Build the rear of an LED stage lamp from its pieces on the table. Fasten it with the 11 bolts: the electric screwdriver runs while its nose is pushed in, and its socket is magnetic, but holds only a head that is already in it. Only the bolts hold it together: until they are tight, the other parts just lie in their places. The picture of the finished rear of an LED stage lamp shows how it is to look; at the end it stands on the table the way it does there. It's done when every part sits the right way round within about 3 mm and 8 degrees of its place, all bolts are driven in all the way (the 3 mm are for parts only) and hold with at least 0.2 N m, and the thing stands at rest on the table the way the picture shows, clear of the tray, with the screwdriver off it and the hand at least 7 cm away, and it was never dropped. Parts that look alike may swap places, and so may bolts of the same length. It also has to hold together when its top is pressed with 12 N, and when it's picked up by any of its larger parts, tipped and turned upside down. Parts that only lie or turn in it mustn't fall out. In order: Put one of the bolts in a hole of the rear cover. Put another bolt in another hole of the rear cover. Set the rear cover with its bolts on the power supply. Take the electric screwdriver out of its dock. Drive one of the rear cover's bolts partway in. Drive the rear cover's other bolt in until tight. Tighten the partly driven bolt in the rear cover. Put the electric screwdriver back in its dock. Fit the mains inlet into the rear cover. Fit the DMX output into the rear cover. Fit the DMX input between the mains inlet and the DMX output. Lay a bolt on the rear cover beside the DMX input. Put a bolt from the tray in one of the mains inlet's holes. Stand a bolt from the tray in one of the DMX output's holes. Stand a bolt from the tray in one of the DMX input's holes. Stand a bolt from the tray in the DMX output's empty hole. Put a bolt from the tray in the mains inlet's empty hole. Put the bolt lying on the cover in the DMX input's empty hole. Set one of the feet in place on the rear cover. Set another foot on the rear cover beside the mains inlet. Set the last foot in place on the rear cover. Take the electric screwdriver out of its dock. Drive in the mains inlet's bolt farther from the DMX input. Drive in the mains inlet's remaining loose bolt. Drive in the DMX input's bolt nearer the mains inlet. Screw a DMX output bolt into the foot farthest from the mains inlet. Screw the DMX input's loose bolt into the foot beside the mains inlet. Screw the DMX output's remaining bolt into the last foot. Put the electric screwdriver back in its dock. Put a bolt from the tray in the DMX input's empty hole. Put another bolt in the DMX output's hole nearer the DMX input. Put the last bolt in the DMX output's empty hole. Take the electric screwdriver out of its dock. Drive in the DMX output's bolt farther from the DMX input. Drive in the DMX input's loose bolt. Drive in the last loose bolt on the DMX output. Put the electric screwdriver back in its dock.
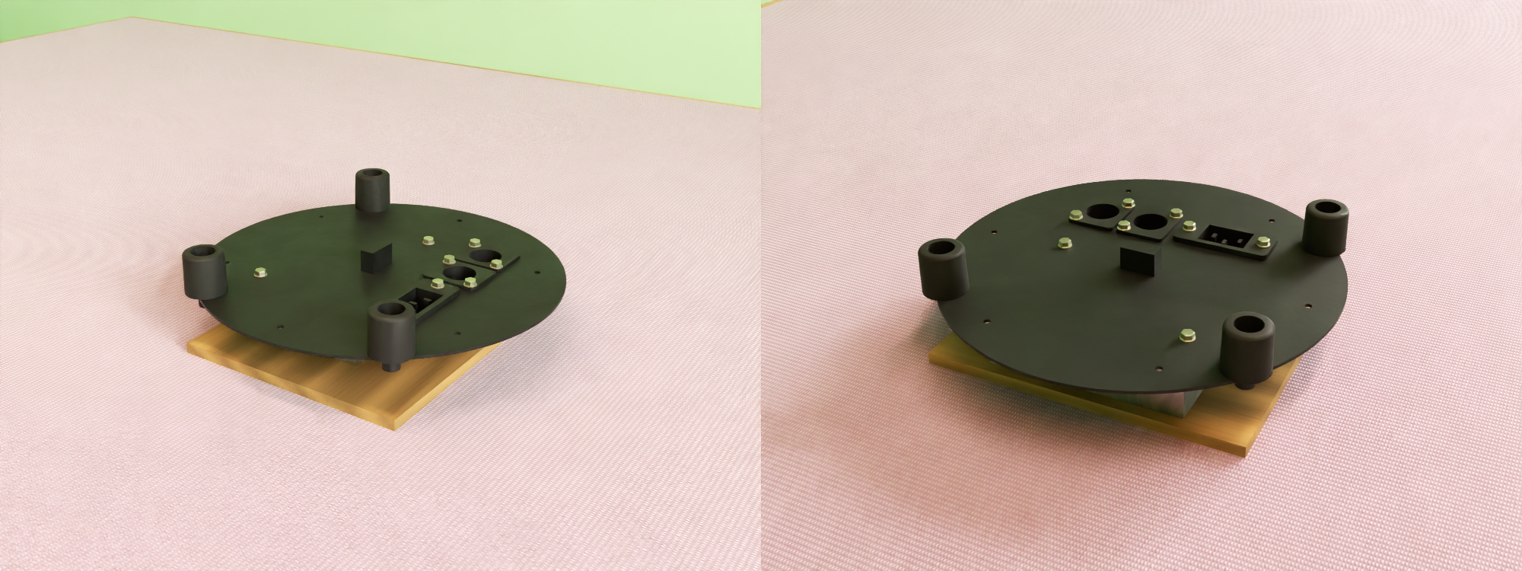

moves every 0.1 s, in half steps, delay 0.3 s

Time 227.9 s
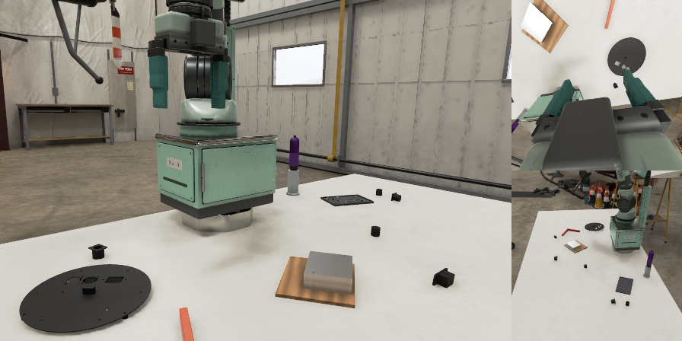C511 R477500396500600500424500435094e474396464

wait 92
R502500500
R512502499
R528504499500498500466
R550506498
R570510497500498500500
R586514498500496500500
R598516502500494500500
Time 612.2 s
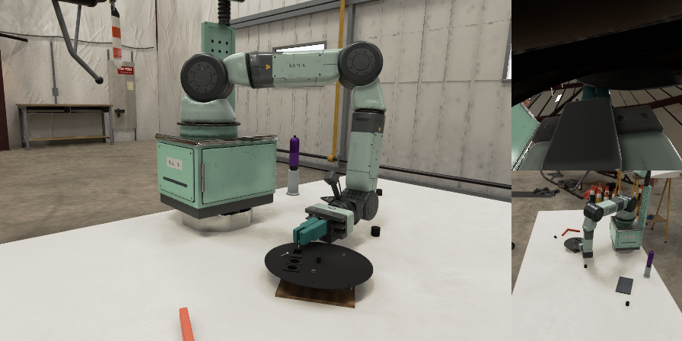C511 R525564423430511430571500429006e563477475

hold
R500504500
R500506500
R500506500
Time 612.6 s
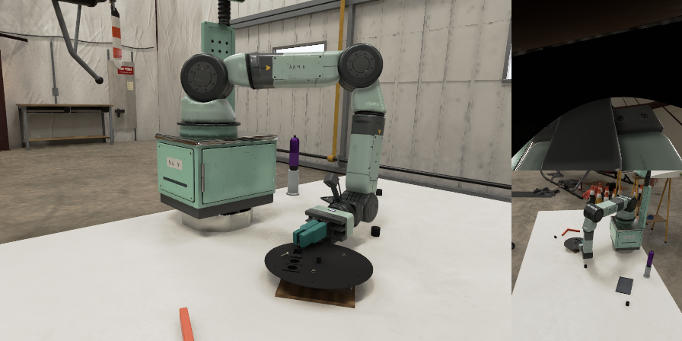C511 R525565423430511430571500429006e563478475

R500506500
R500500500500500500500
hold
hold
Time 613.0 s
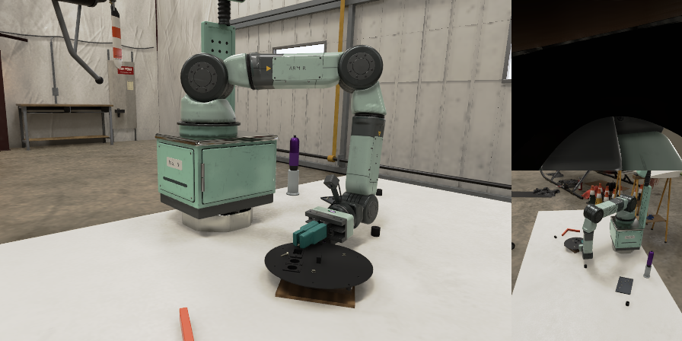C511 R525565423430510430571500429006e563479475

hold
hold
hold
R500500500500500500514
R500500500500500500504
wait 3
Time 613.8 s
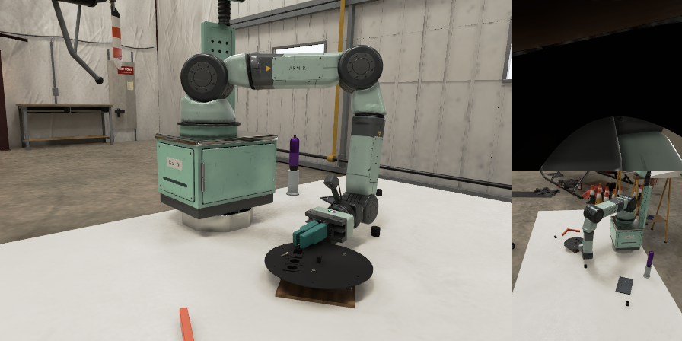C511 R525565423430510430571500429020e563478475

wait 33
R500494500
R502486500500500500512
R512480505498502496500
R527476511496506492500
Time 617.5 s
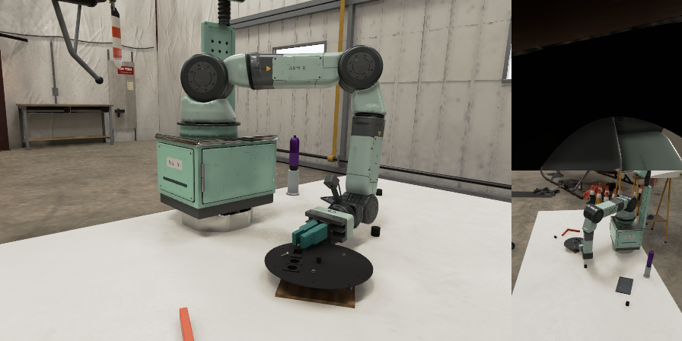C511 R525565423430510430571500429010e563478475

R547474520493510488500
R563476529491514484500
R578482541489516478500
R584490548489518476500
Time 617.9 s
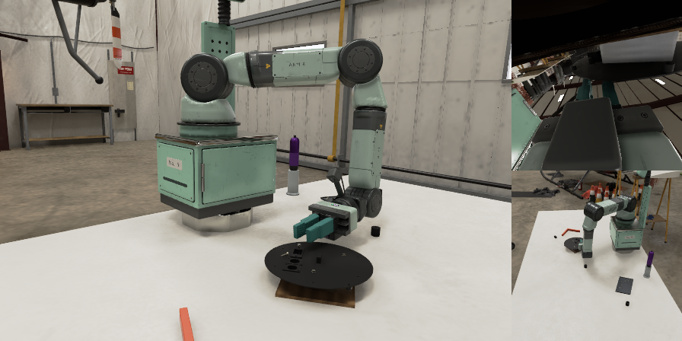C511 R529561425428512431569496427022e563473476

R586494554489520476500
R585496560491522478500
R577498567495520478500
R573500569495520480500
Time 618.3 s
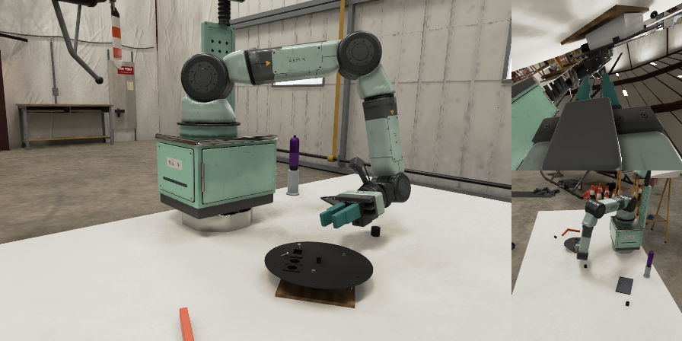C511 R546557434422519440557480420022e563470480

R569504573497520480500
R566506579499520480500
R558504582501520482500
R554504586503520484500
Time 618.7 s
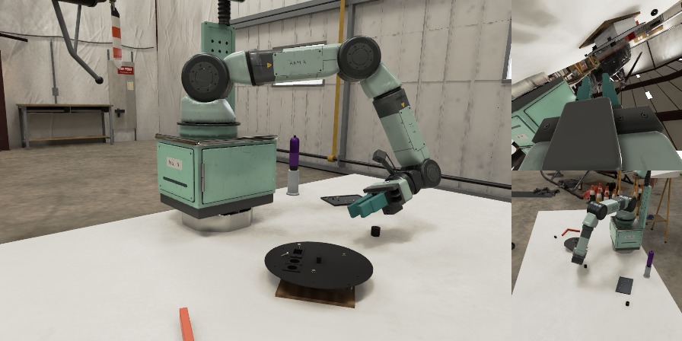C511 R565557451417531453538468413022e564474484

R550504592505520484500
R546506594505520486500
R540510594507518488500
R534510597507518488500
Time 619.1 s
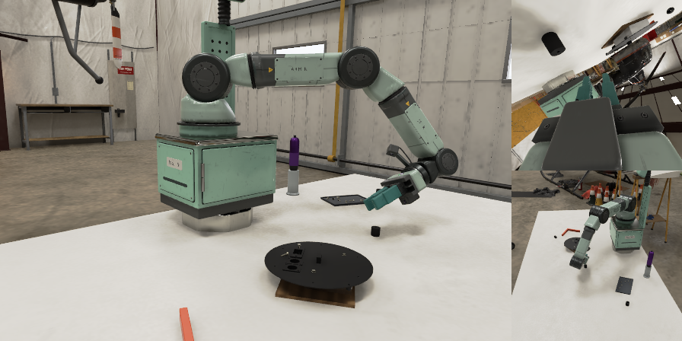C511 R575558467416541464522465409022e564478489

R528510599509518488500
R522512599512518489500
R516512599512516489500
R512512600512516491500
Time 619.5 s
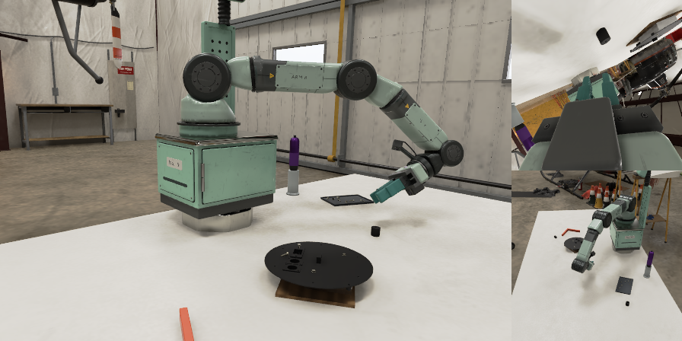C511 R584559488417551478506469405022e565485495

R509514604514516491500
R502514600516514493500
R498516602516514493500
R496516602516514495500
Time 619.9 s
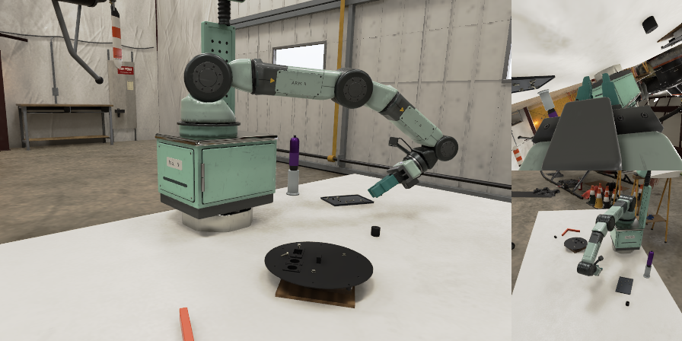C511 R587562510419558493493477403022e564489501

R490518599516512495500
R484520593516510495500
R485522575514508497500
R488520555512506499500
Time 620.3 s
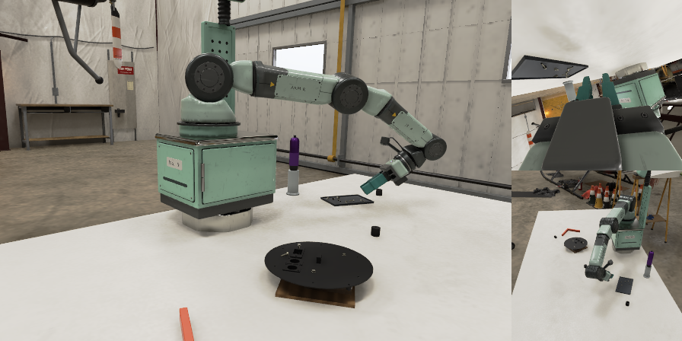C511 R586566534422562509482491402022e563492507

R493518534
R497512516504502498500
hold
R500502500500502500500
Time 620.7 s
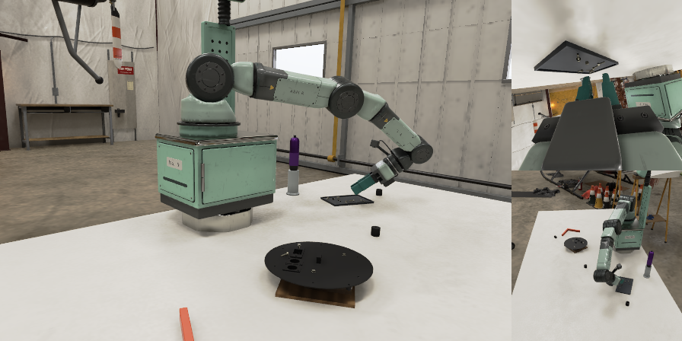C511 R584569546423562517478499403022e562495511

hold
hold
hold
hold
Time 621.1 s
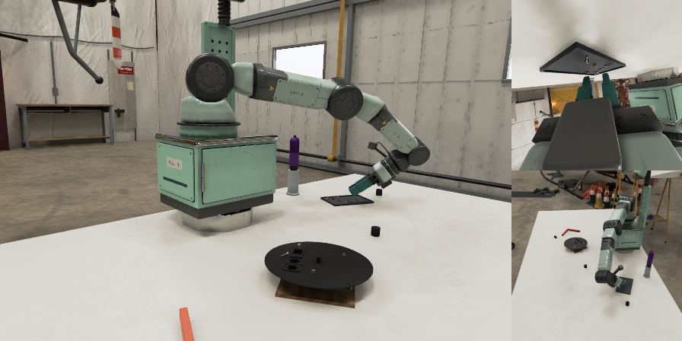C511 R584571547424562518476499403022e562495511

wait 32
R500500500500500500488
R502502500
R502506500500502500500
R500508500
R500510500500504500500
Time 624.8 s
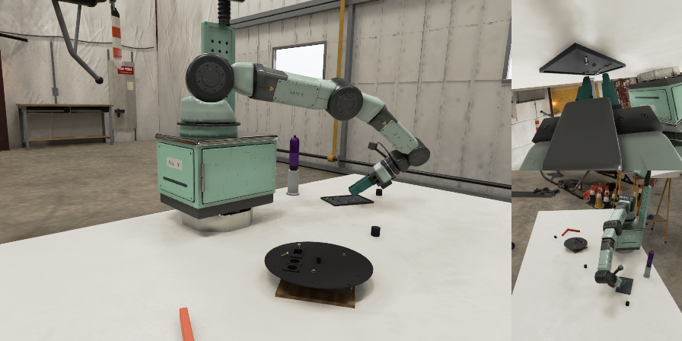C511 R584571547424562518476499403010e561495511

R502512500500504500500
R502512500500504500500
R500510500
R500510500500502500500
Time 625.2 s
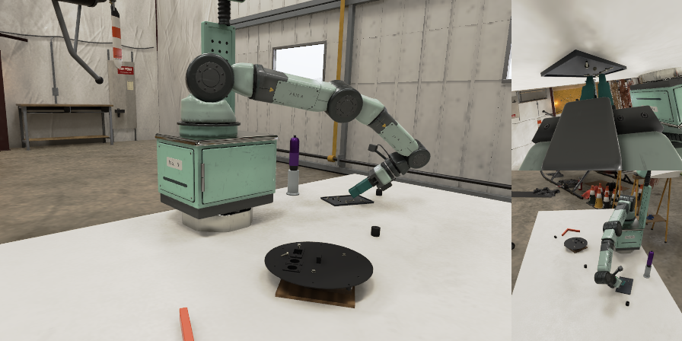C511 R584573547424562520474499403010e561497510

R500508500
R500506500
R500506500
R500506500
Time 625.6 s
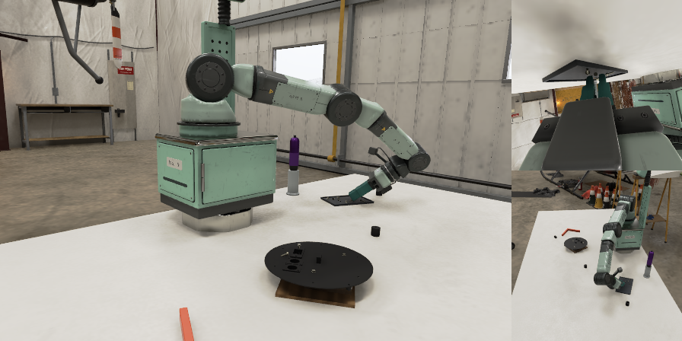C511 R584575547424562521473499404010e561499510

hold
R500500500
hold
hold
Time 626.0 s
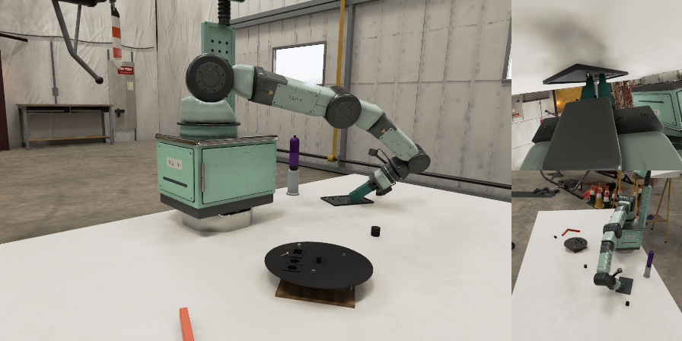C511 R584576547424562521473499404010e561501510

hold
hold
hold
hold
R500500500500500500490
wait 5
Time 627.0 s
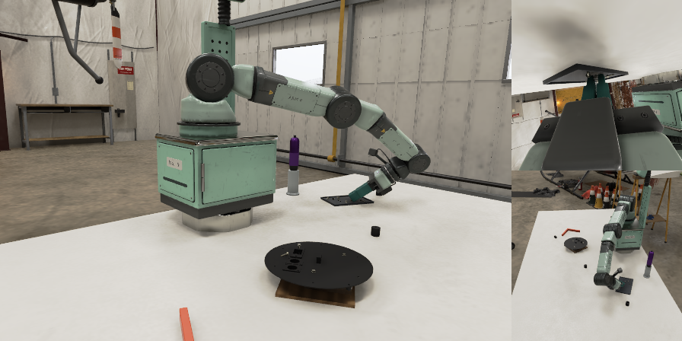C511 R584576547424562521473499404006e561500510

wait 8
R500496498
R502490494500500498500
R505484482500500496500
R510478466498502494500
R516476443498502490500
R521476423495502484500
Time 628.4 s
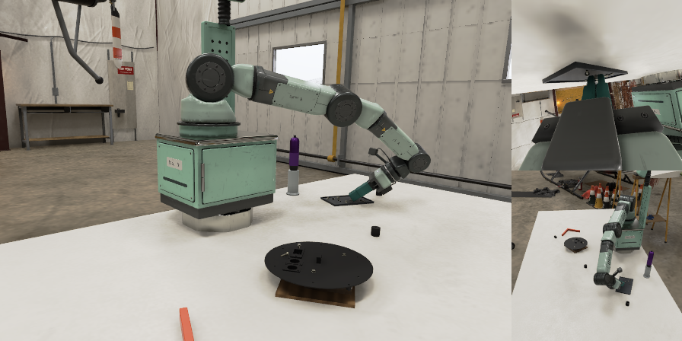C511 R584574546425563521473500404006e562496508

R520480411495504482500
R520482401493504482500
R515484395493504480500
R510486397493502480500
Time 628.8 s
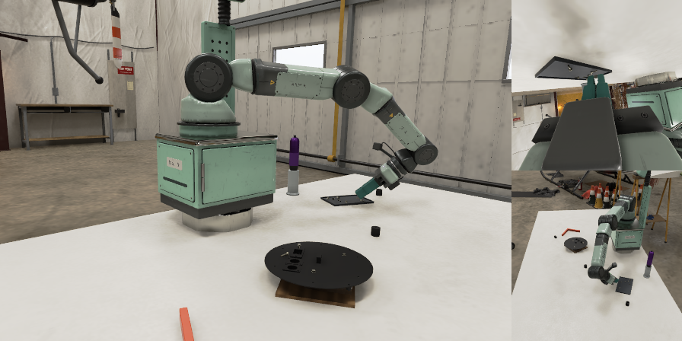C511 R588570533431569521471500404006e564480498

R503486396493502480500
R499486394493504480500
R495486394491504480500
R489488396491504480500
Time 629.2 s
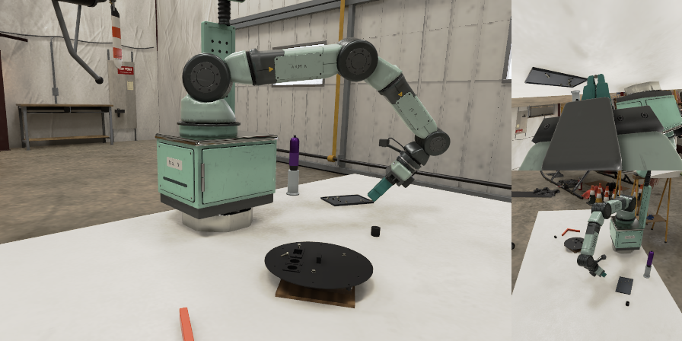C511 R590566508444581519468500405006e563465486

R483488395491504480500
R477488397493504480500
R471490395493502480500
R466492399491504480500
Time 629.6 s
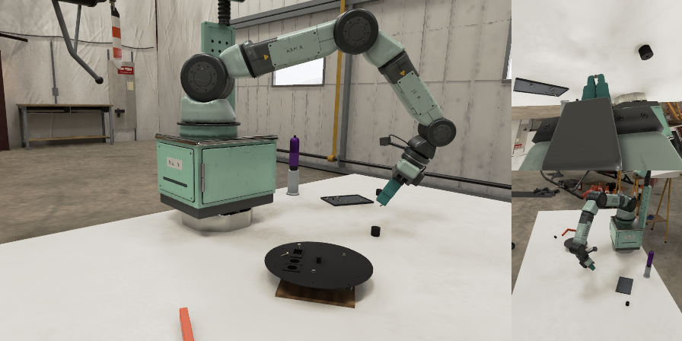C511 R589564488456588516465500406006e557452474

R462492402491504480500
R456492404491504478500
R450494406491504478500
R446494412491504480500
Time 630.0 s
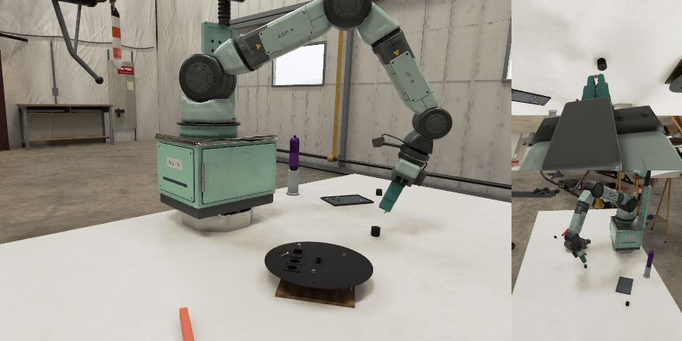C511 R582562466470595512463500407006e549440464

R440496413491504480500
R436496417489504480500
R430498417489504480500
R429500423489504480500
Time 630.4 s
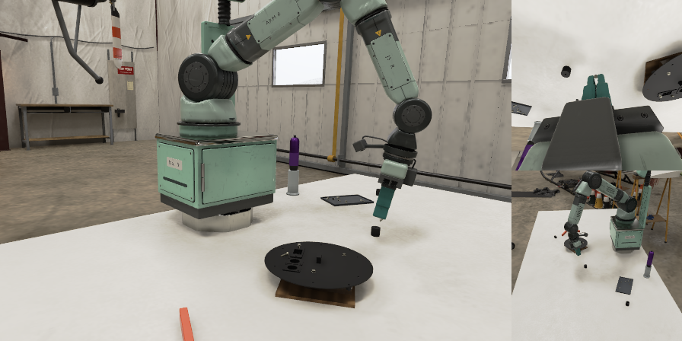C511 R571560446485599507460500408006e539431454

R423500425489504478500
R417500432489504478500
R415500438491504478500
R413502442489504480500
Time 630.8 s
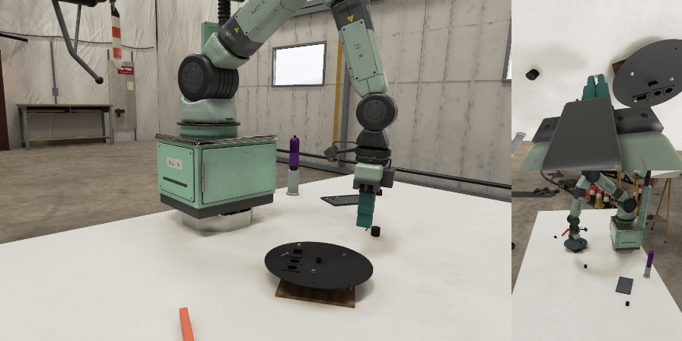C511 R556560429501600499457499410006e527426444

R410504446489506478500
R408506452489506478500
R412510460489504480500
R420514467489502482500
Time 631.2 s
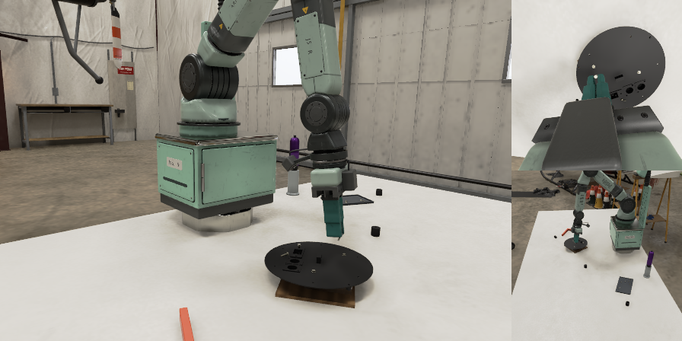C511 R538560415516598491455499411006e509424431

R441518479493502488500
R461518488496502492500
R480514493
R492508496
